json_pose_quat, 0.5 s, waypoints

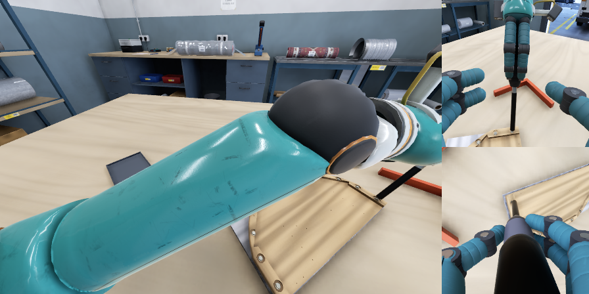R 478 -325 141, -25 43 -87, -43 75 49, 19, tips 0 -17 145, 12 18 146, -12 19 145. L 425 -231 193, 49 -85 -20, -87 -50 0, 62, tips 0 40 139, 12 -39 140, -12 -39 140. Base. Head 12 36. Camera 194 18 298, 79 16 -59, 20 -98 0
{"right": {"position": [0.478, -0.325, 0.141], "rotation": [0.067, 0.250, -0.934, -0.246], "gripper": 0.019, "thumb": [0.000, -0.017, 0.145], "index": [0.012, 0.018, 0.146], "middle": [-0.012, 0.019, 0.145]}, "left": {"position": [0.425, -0.231, 0.193], "rotation": [0.314, 0.670, -0.389, 0.548], "gripper": 0.062, "thumb": [0.000, 0.040, 0.139], "index": [0.012, -0.039, 0.140], "middle": [-0.012, -0.039, 0.140]}, "base": [0.000, 0.000, 0.000], "head": [0.205, 0.629]}

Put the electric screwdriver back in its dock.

{"right": {"position": [0.479, -0.326, 0.152], "gripper": 0.005, "thumb": [0.000, 0.011, 0.129], "index": [0.012, -0.008, 0.134], "middle": [-0.012, -0.002, 0.137]}, "left": {"position": [0.428, -0.216, 0.193], "rotation": [0.303, 0.684, -0.398, 0.531], "gripper": 0.061, "index": [0.012, -0.040, 0.139], "middle": [-0.012, -0.039, 0.139]}, "head": [0.204, 0.629]}
